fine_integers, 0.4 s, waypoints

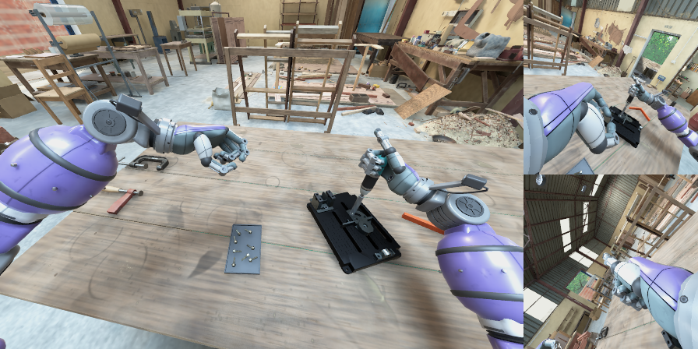R 572 -153 257, 1 99 14, 100 -1 3, 0, tips 65 95 80, 22 34 63, 5 32 61, -12 31 58. L 447 105 286, -29 -77 -57, -92 38 -4, 5, tips 17 -32 106, 18 -62 107, 6 -43 74, -10 -40 66. Base. Head 10 42. Camera 182 15 514, 73 13 -67, 18 -98 0
57181,-15279,25679,-11004,-11252,-12996,0,6479,9547,7983,2184,3447,6303,471,3169,6094,-1203,3068,5772,44696,10507,28607,12420,-18958,6967,507,1731,-3227,10600,1804,-6162,10745,636,-4306,7437,-1012,-4049,6570,0,0,0,1777,7342

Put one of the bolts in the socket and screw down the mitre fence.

57170,-15192,25403,-11044,-11290,-12982,0,6416,9580,7984,2188,3761,5961,543,3598,5673,-1202,3394,5485,44681,10511,28605,12419,-18959,6967,523,1717,-3209,10603,1803,-6145,10733,632,-4319,7461,-1014,-4049,6581,-5,-18,0,1775,7341
